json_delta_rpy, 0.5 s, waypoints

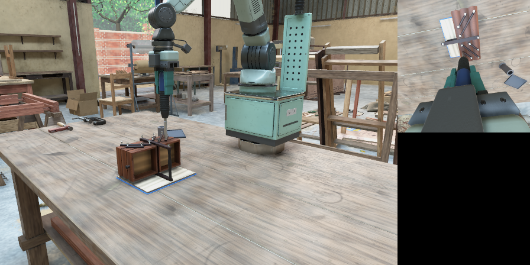R 447 -82 280, 1 0 -100, 2 -100 0, 31. Camera 1030 668 389, -68 -69 -26, -71 70 -1

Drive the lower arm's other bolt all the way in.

{"arm": {"position": {"x": -0.5, "y": 0.8, "z": -3.0}, "rotation": {"roll": 0.1, "pitch": 0.3, "yaw": 0.0}, "grip": 0.00}}
